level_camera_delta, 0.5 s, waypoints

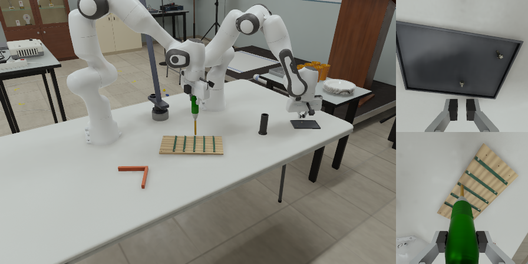R -15 559 1302, -2 100 -2, 55 -1 -83, 36. L 604 745 1507, 0 100 0, -99 0 -13, 11. Camera 786, 0 49 87, 100 0 0

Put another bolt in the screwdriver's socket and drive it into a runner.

R500499500500500500464 L499508500500500500500
